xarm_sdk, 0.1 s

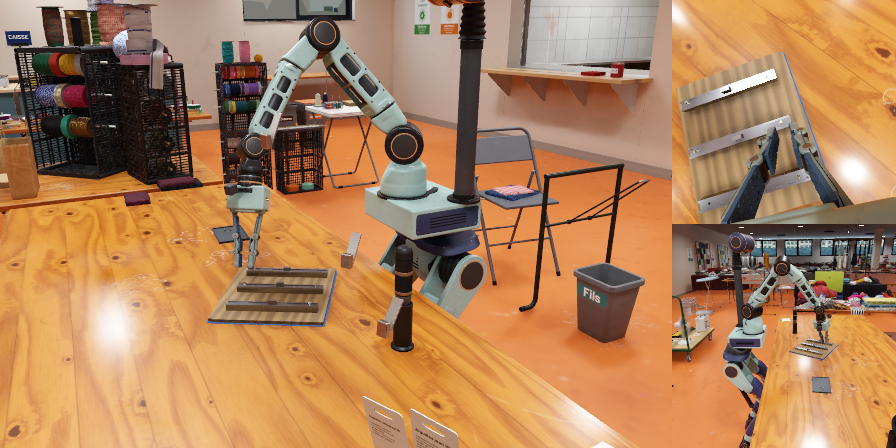R 521 61 82, 21 31 -93, 83 -56 1, 20. Base. Camera 881 1400 620, -39 -86 -31, -91 42 -2
arm.set_servo_cartesian([520.6, 61.4, 82.3, 179.6, -21.9, 56.2])
arm.set_gripper_position(126)
base.move(0.0, 0.0, 0.0)

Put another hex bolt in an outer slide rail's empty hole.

arm.set_servo_cartesian([517.7, 44.0, 88.1, 179.7, -19.3, 50.0])
arm.set_gripper_position(125)
base.move(0.0, 0.1, 0.0)
